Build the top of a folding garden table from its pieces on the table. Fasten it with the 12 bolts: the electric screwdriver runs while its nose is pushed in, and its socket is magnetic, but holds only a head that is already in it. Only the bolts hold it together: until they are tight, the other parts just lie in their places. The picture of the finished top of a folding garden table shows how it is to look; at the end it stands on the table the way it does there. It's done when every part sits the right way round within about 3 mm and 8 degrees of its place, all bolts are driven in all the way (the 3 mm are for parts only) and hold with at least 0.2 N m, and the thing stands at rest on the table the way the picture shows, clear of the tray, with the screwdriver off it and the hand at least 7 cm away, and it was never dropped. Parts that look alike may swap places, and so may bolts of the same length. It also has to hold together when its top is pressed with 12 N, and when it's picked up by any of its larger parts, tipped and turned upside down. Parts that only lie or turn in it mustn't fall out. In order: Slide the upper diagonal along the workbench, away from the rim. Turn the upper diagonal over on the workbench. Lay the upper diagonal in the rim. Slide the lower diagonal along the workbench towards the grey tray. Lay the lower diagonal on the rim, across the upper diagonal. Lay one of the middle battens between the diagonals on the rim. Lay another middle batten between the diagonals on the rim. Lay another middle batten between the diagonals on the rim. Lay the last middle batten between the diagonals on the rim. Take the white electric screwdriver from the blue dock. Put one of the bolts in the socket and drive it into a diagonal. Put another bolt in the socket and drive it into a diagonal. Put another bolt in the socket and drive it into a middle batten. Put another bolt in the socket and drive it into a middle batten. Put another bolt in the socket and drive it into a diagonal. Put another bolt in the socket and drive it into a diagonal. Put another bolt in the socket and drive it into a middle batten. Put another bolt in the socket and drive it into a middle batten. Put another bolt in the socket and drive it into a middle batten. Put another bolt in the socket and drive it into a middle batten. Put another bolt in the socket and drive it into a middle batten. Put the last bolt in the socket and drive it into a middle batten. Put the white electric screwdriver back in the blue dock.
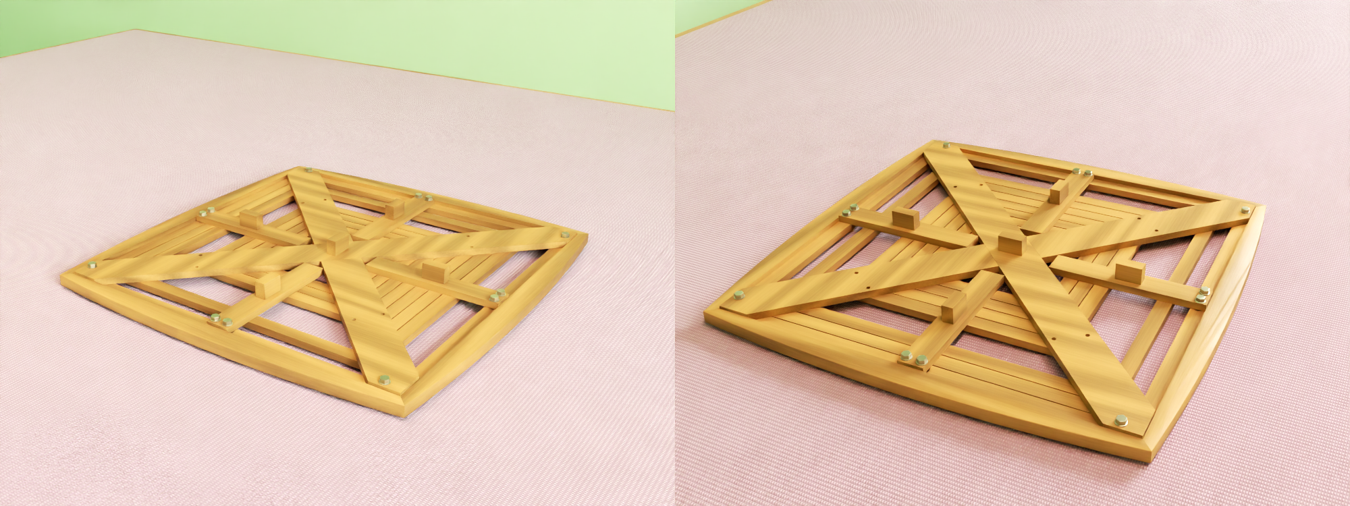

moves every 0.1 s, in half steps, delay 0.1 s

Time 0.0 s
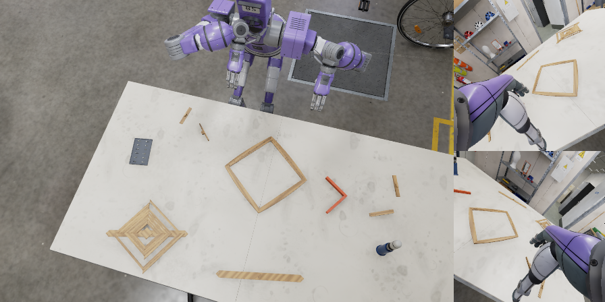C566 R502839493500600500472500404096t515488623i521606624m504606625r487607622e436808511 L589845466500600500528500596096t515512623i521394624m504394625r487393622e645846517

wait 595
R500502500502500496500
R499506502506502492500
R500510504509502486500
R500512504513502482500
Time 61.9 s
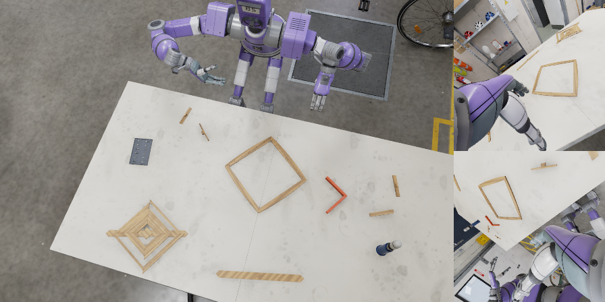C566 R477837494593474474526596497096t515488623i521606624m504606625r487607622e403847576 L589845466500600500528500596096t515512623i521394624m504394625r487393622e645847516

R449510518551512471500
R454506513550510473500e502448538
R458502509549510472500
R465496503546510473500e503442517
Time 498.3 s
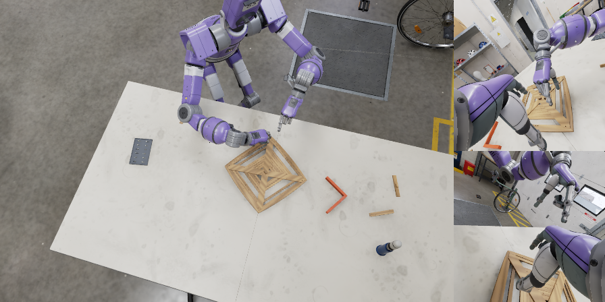C566 R528893436522597507593477530049t515503624i515590625m506544574r490540566e443873465 L554871450491598482546520587072t515512623i515395624m506457574r490460566e598866537

R432460499501538498500e418494528 L460546492509492495500
R431462496501538498500 L458546491509492495500
R433464497501536498500 L458544491506492496500
R433462497500536500500 L458544491506492496500
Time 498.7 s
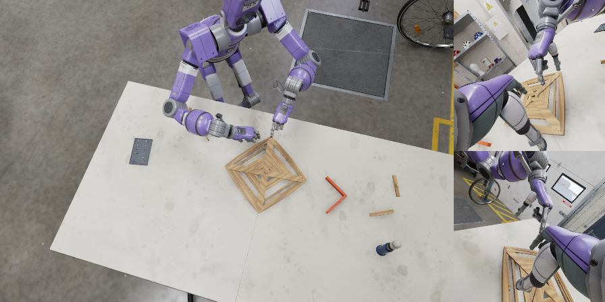C566 R511884435524597500597476500049t515503624i515590625m506544574r490540566e421870472 L545881448495599488540513591072t515512623i515395624m506457574r490460566e591870532

R435462498500538500500 L459544489508492497500
R436462496501538498500 L458546491509492495500
R436462496501538498500 L458546491509494495500
R435460498500538500500 L460544492508494497500
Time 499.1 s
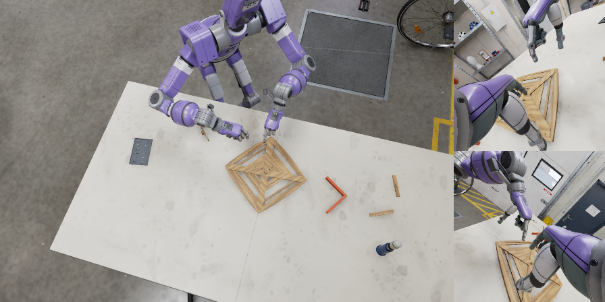C566 R498875434524597493593475473049t515503624i515590625m506544574r490540566e406862479 L536891446498600494536506593072t515512623i515395624m506457574r490460566e584873528

R434460499500536500500 L465538494507492499500
R432458499500536500500e449462542 L467536495505494498500
R435460498501536498500 L473528496504496497500
R434460495500538500500 L480524495504496497500
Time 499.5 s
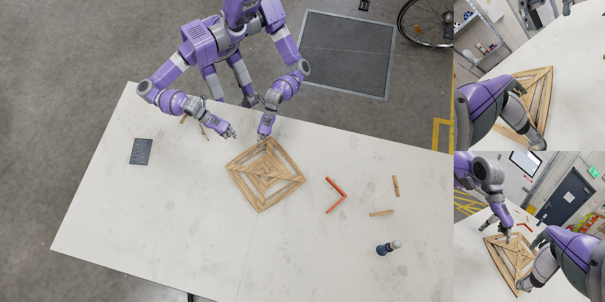C566 R486868434522597487584474453049t515503624i515590625m506544574r490540566e396854486 L530897445499600498532502595072t515512623i515395624m506456574r490460566e580875526

R432460494500538500500 L487514496
R432462494500536500500
R439468493500532500500
R452474493500528500500
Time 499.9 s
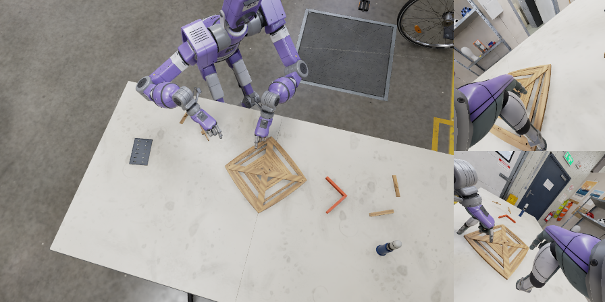C566 R470859433519596481567473431049t515503624i515590625m506544574r490540566e394860494 L528900445500600499531501595072t515512623i515395624m506456574r490460566e577876525

R469482494501518503500
hold
R496498500
R500500500500500500500
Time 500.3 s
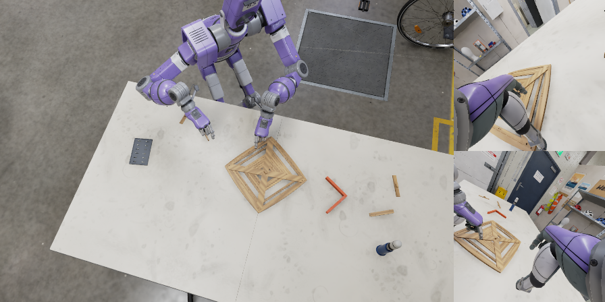C566 R466856432517597480561474425049t515503624i515590625m506544574r490540566e394860494 L528900445500600499531501595072t515512623i515395624m506456574r490460566e577876525

R500500500
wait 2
B500502493
B501505480
B503509463
B504513448
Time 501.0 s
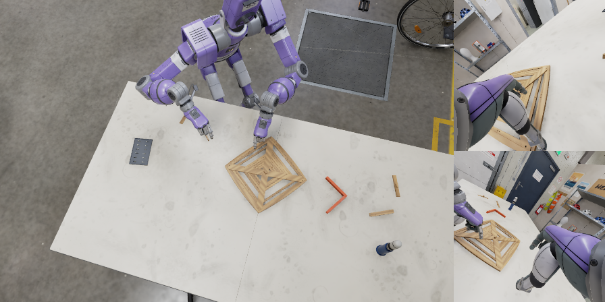C566 R463857433516597480559474424049t515503624i515590625m506544574r490540566e393860496 L525900444500600499533501594072t515512623i515395624m506456574r490460566e577876523

B505516436
B506518430
B506518429
B505517432
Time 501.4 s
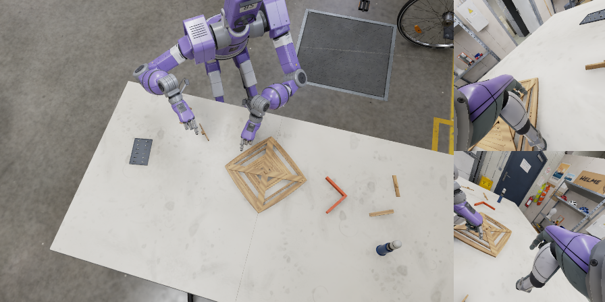C566 R447856440513596477545474415049t515503624i515590625m506544574r490540566e388860515 L510900441500600499549501587072t515512623i515395624m506456574r490460566e574876510

B505515440
B504512453
B502508467
B501503483
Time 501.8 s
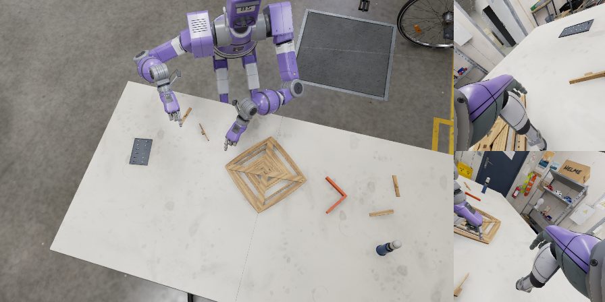C566 R430856452508596475529474408049t515503624i515590625m506544574r490540566e386860537 L492900440500600499564501577072t515512623i515395624m506456574r490460566e568876496

B500502489
B499505481
B498510463
B498515447
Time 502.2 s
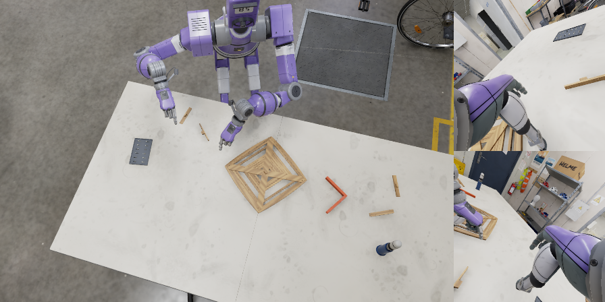C566 R426857455507597475525474407049t515503624i515590625m506544574r490540566e386860541 L488900441500600499567500574072t515512623i515395624m506456574r490460566e566876494

B498518436
B499520429
B499520429
B499519432
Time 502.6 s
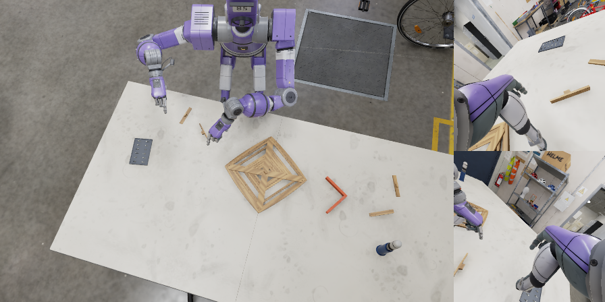C566 R413856474502596474506474404049t515503624i515590625m506544574r490540566e391860570 L470900448500600499581501559072t515512623i515395624m506456574r490460566e556876483

B498516442
B498512454
B499508471
B500503489
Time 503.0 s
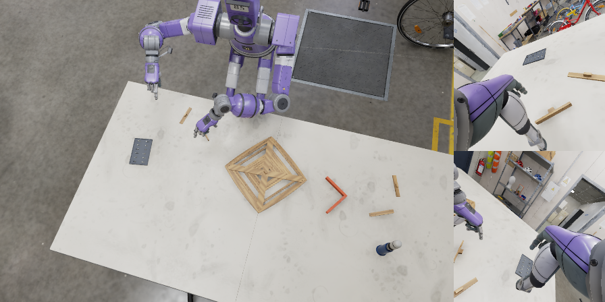C566 R405856491498596474491474404049t515503624i515590625m506544574r490540566e398860586 L458900456500600499589501546072t515512623i515395624m506456574r490460566e549876478

hold
hold
hold
hold
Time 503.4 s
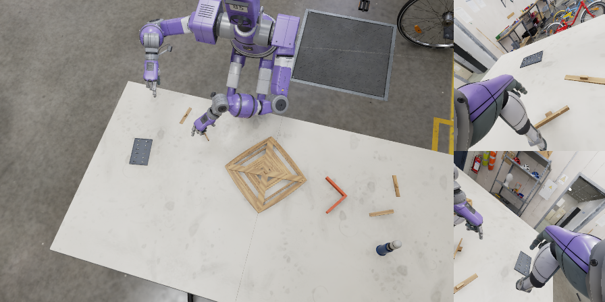C566 R404857491497597474490474404049t515503624i515590625m506544574r490540566e398860586 L457900456500600499589501545072t515512623i515395624m506456574r490460566e549876478

hold
hold
L500500500501500498500
hold
L500500500
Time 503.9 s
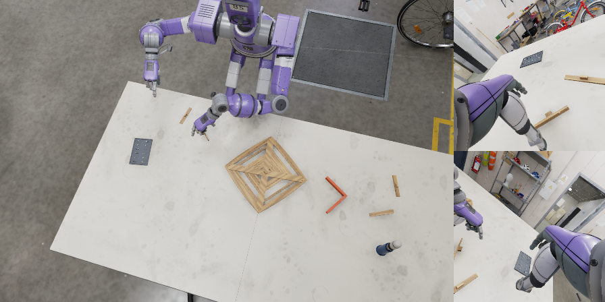C566 R405856491497597474490474404049t515503624i515590625m506544574r490540566e398860586 L457900456500600499589500545072t515512623i515395624m506457574r490460566e549876478

L500500500
hold
L500502500t500492502i500509502
L502514501t500486502i500515502
L501524503t500484501i500516501
L500528504t500489500i500512500
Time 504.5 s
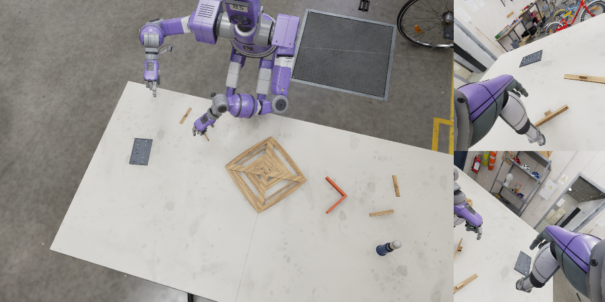C566 R405856491497597474490474404049t515503624i515590625m506544574r490540566e398860586 L457902457500600500589500545056t516502625i515406626m506457574r490460566e549876478

L500524504t500491500i500511500
L501516503t499489500i500512500
Lt500488500i500512500
Lt500490500i500512500
